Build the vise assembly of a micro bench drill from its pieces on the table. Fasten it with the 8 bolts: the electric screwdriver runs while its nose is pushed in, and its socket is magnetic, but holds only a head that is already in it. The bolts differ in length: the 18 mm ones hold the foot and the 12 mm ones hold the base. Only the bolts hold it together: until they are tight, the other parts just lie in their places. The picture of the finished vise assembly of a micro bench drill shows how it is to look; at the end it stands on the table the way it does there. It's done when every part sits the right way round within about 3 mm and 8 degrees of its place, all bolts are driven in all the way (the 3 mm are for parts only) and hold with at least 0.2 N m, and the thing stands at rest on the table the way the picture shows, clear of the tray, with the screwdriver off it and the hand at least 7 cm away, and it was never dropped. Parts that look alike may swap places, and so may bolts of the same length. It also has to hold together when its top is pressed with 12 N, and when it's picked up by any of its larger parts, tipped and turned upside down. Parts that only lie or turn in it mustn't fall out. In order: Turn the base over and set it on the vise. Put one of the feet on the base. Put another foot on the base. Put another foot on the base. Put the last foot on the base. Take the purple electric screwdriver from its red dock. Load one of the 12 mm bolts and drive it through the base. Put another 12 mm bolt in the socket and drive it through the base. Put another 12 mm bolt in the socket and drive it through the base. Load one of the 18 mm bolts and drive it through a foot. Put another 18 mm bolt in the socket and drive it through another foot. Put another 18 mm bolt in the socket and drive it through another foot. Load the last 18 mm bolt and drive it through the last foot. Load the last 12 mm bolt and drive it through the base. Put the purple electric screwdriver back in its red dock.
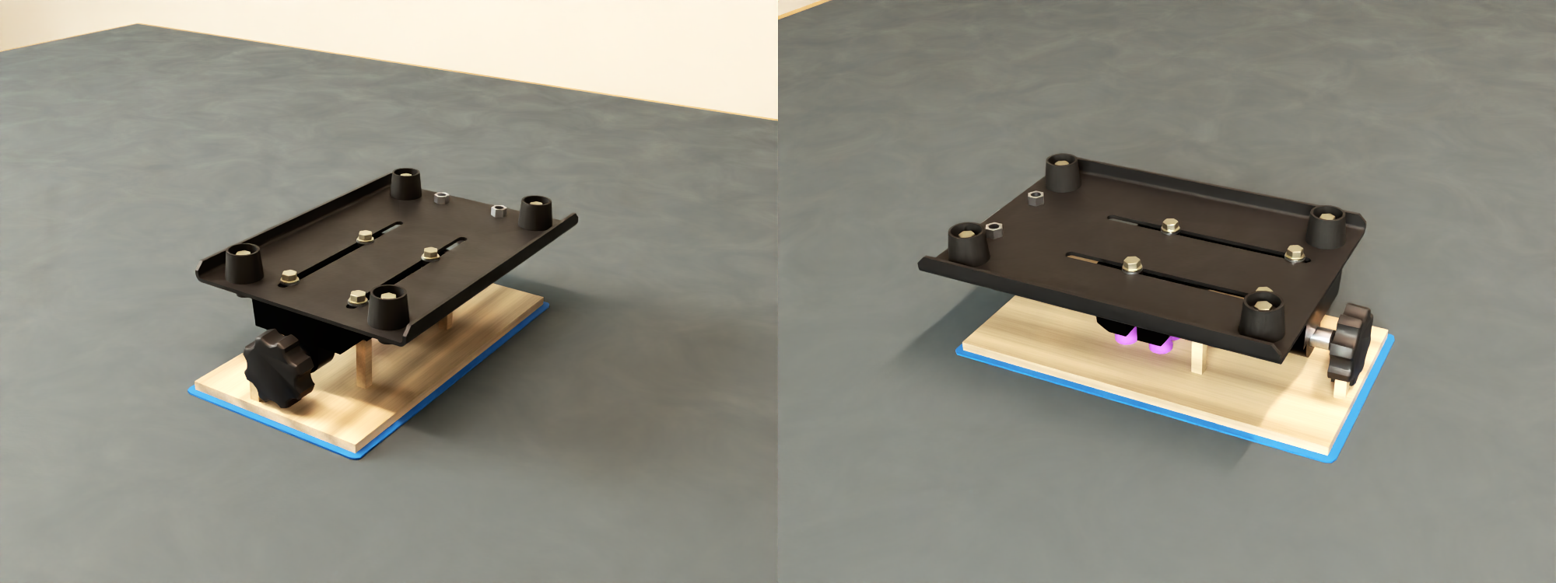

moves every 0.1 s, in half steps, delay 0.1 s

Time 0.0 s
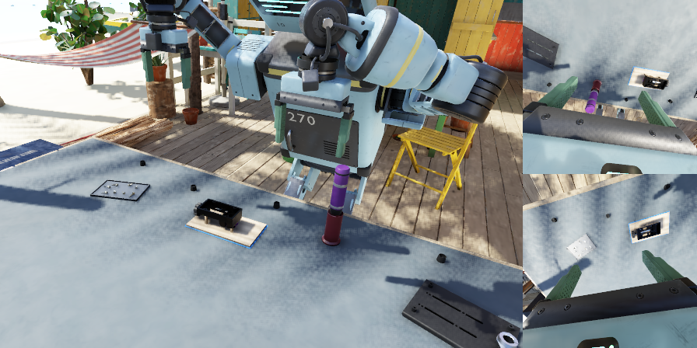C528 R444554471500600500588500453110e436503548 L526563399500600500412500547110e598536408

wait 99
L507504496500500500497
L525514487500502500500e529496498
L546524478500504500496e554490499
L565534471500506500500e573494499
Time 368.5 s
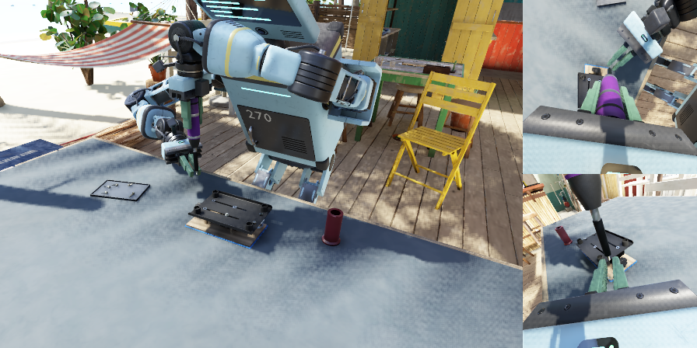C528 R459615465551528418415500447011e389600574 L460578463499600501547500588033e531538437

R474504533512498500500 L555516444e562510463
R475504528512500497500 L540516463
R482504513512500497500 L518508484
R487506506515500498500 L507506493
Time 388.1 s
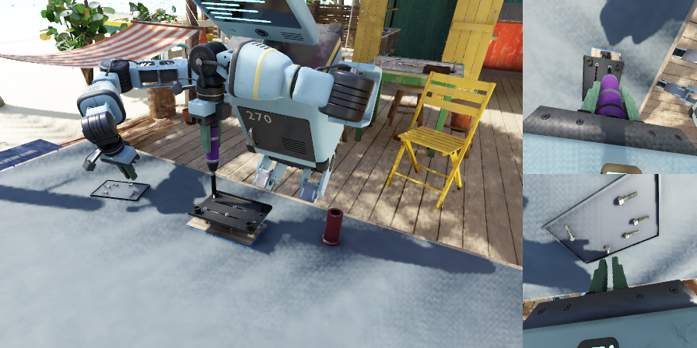C528 R404633490514592538407500536010e382566543 L473588449499600501547500588033e547545427

hold
hold
hold
hold
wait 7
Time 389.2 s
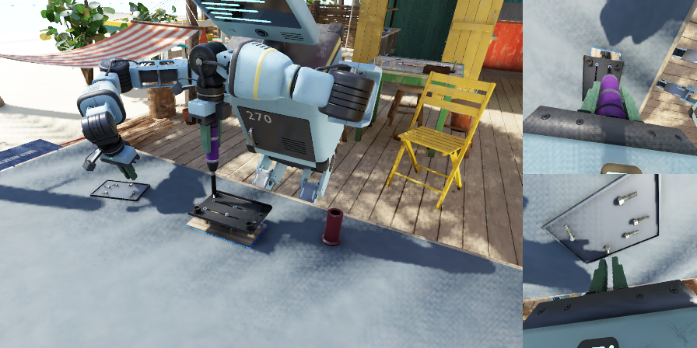C528 R404633490514592538407500536010e382566543 L473588449499600501547500588033e547545427

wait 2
R500502500500502500503
R500506500500508500500 L498500501
R500508500502510499496 L497502502
R500508500 L498502504
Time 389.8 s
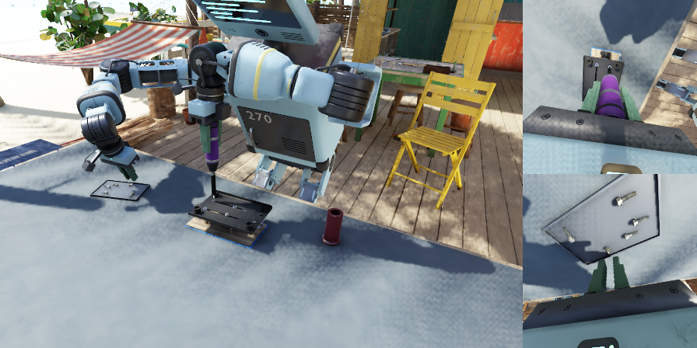C528 R404634490516591537408500540012e382566543 L473589450499600501547500588033e547545427

R502508499500502500500 L499502503
R502508499
R500508500 L500500500
R498508501
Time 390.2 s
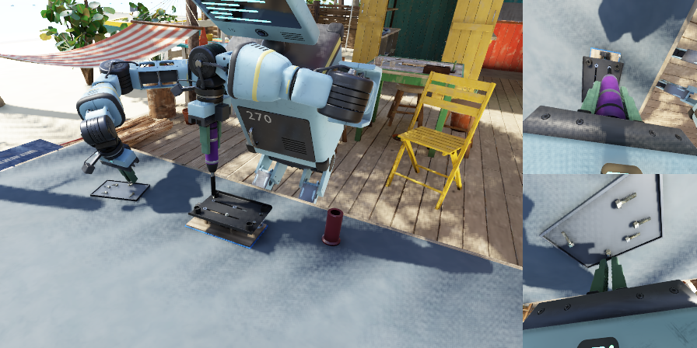C528 R404636490517591537409500542008e382567543 L473589450499600501547500588033e547546427

R501508502
R501506502
R501504502
R500504500
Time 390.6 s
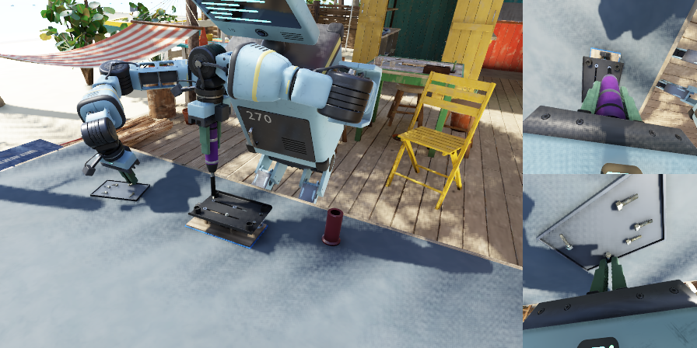C528 R404638490517591537409500541008e382568543 L473589450499600501547500588033e547546427

R500504500
R500504500
hold
R500500500
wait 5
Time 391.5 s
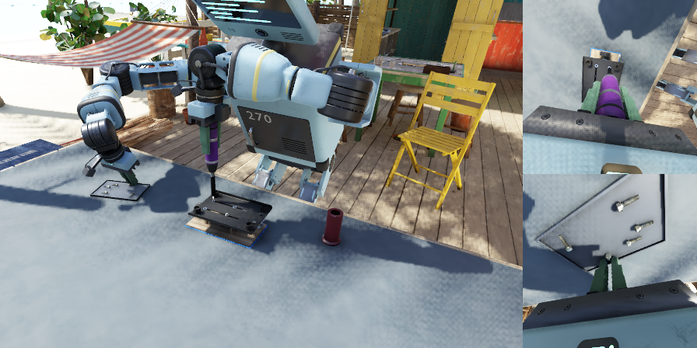C528 R404638490517591537409500541008e382568543 L473589450499600501547500588033e547546427

hold
hold
R500500500500500500492
hold
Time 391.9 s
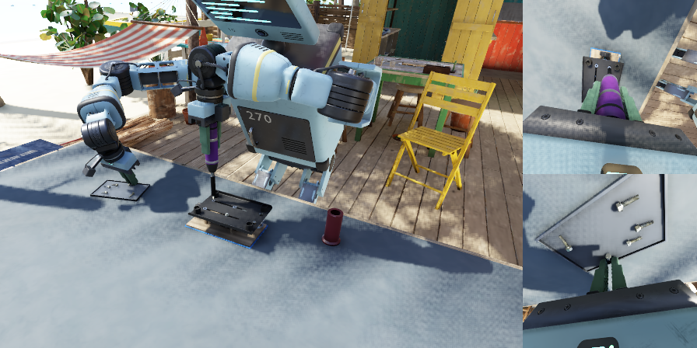C528 R404638490517591537409500541008e382568543 L473589450499600501547500588033e547546427

hold
hold
hold
hold
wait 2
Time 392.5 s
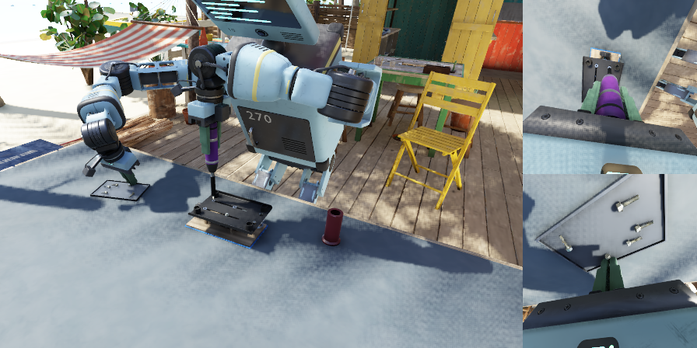C528 R404638490517591537409500541002e382568543 L473589450499600501547500588033e547546427

hold
hold
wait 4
R500496500
R500488496
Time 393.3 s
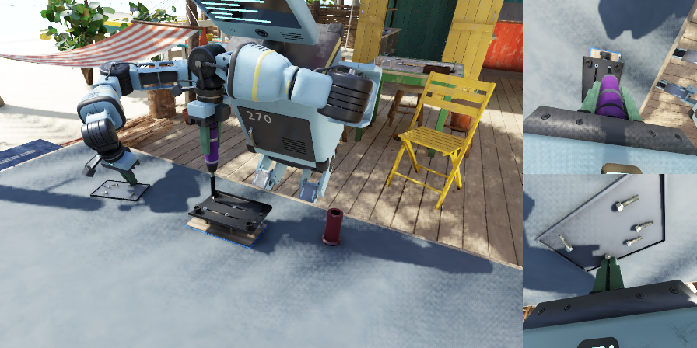C528 R404638490517591537409500541002e382568543 L473589450499600501547500588033e547546427

R498482489
R497490483
R496502479
R496512486
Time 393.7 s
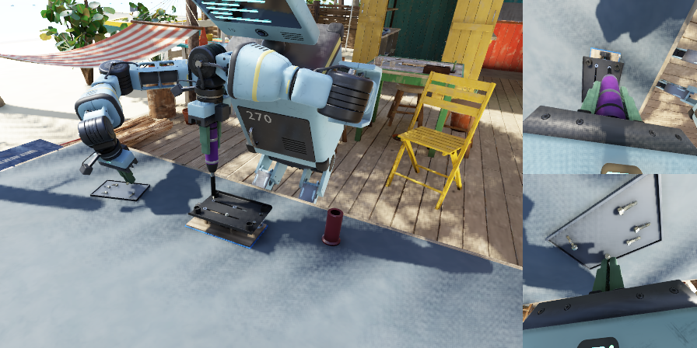C528 R403636487517591537409500541002e383568541 L473589450499600501547500588033e547546427

R497514495
hold
R500502500498500501515
R500500500500500500510
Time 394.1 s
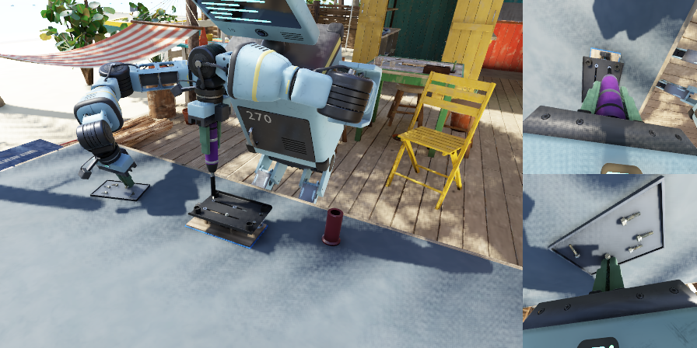C528 R403638486517591537409500541002e383569539 L473589450499600501547500588033e547546427

hold
hold
R501498502497500502500
R500488500487500506500
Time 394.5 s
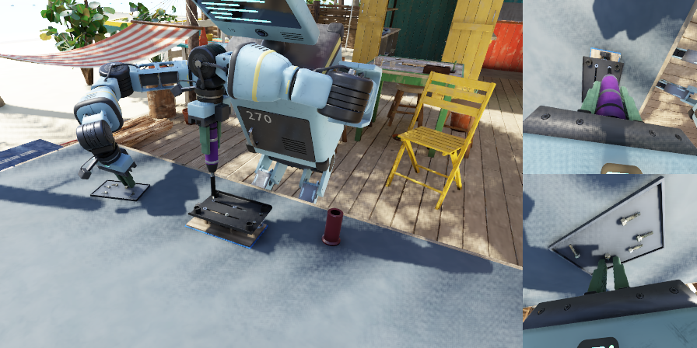C528 R403638486517591537409500541012e383569539 L473589450499600501547500588033e547546427

R499480498478500509500
R497484499467500516500
R497492499463500516500
R499494498468500513500
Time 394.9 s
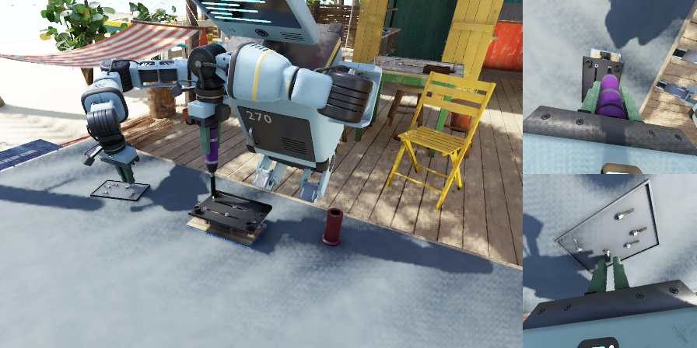C528 R402635486508598519409499541012e381567547 L473589450499600501547500588033e547546427

R499496498478500509500
R499498498487500506500
R500500500
Re501492497
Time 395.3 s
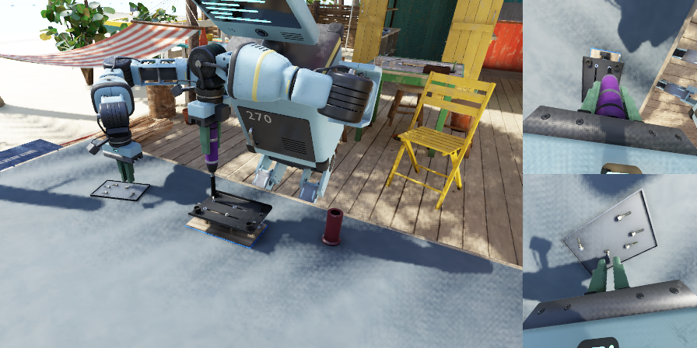C528 R402634485502600504409500541012e380566556 L473589450499600501547500588033e547546427

hold
hold
hold
hold
hold
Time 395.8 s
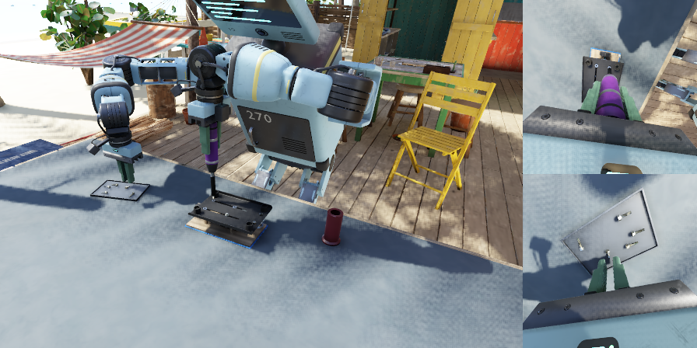C528 R402634485502600504409500541012e380565556 L473589450499600501547500588033e547546427

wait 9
R500500500
hold
hold
hold
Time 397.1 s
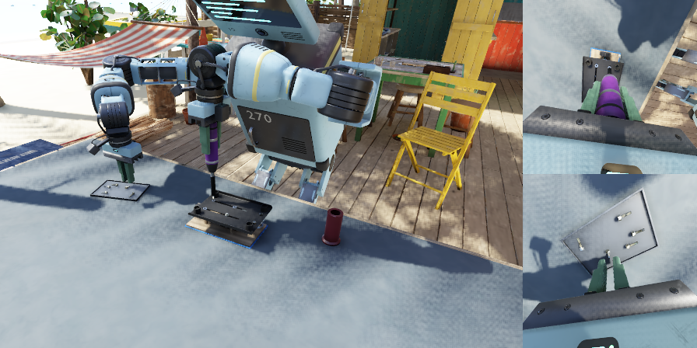C528 R402634485502600504409500541012e380565556 L473589450499600501547500588033e547546427

hold
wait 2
R500502500
R500504500
R500508500502502499500
